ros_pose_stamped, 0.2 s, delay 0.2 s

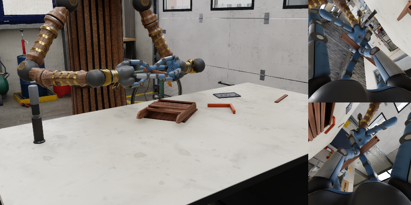R 557 -23 988, 0 100 0, 0 0 100, 5, tips 0 -13 179, 144 0 159, 0 12 178, -143 0 161. L 558 16 989, 0 -100 1, 0 -1 -100, 0, tips 0 9 179, 132 0 169, 0 -9 179, -127 0 172. Base. Camera 1891 -872 1266, -80 53 -27, 55 83 -2
right_pose: {position: {x: 0.5572, y: -0.0226, z: 0.9880}, orientation: {x: 0.001, y: 0.709, z: 0.706, w: 0.002}}
right_gripper: {position: 0.0052}
right_thumb: {thumb_x: 0.0000, thumb_y: -0.0126, thumb_z: 0.1787}
right_index: {index_x: 0.1444, index_y: -0.0001, index_z: 0.1590}
right_middle: {middle_x: -0.0001, middle_y: 0.0123, middle_z: 0.1784}
right_ring: {ring_x: -0.1426, ring_y: -0.0001, ring_z: 0.1607}
left_pose: {position: {x: 0.5582, y: 0.0161, z: 0.9892}, orientation: {x: -0.001, y: 0.705, z: -0.709, w: 0.002}}
left_gripper: {position: 0.0000}
left_thumb: {thumb_x: 0.0000, thumb_y: 0.0091, thumb_z: 0.1791}
left_index: {index_x: 0.1315, index_y: 0.0000, index_z: 0.1693}
left_middle: {middle_x: 0.0000, middle_y: -0.0094, middle_z: 0.1786}
left_ring: {ring_x: -0.1268, ring_y: 0.0000, ring_z: 0.1716}
base: {forward: 0.0000, left: 0.0000, turn_left: 0.000}

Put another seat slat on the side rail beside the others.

right_pose: {position: {x: 0.5573, y: -0.0245, z: 0.9883}, orientation: {x: 0.001, y: 0.709, z: 0.705, w: 0.002}}
right_gripper: {position: 0.0068}
right_thumb: {thumb_x: 0.0000, thumb_y: -0.0135, thumb_z: 0.1791}
right_index: {index_x: 0.1458, index_y: -0.0001, index_z: 0.1578}
right_middle: {middle_x: -0.0001, middle_y: 0.0133, middle_z: 0.1784}
right_ring: {ring_x: -0.1466, ring_y: -0.0001, ring_z: 0.1567}
left_pose: {position: {x: 0.5588, y: 0.0184, z: 0.9876}, orientation: {x: -0.001, y: 0.705, z: -0.709, w: 0.002}}
left_gripper: {position: 0.0004}
left_thumb: {thumb_x: 0.0000, thumb_y: 0.0048, thumb_z: 0.1768}
left_index: {index_x: 0.1349, index_y: 0.0000, index_z: 0.1668}
left_middle: {middle_x: 0.0000, middle_y: -0.0041, middle_z: 0.1756}
left_ring: {ring_x: -0.1269, ring_y: 0.0000, ring_z: 0.1715}
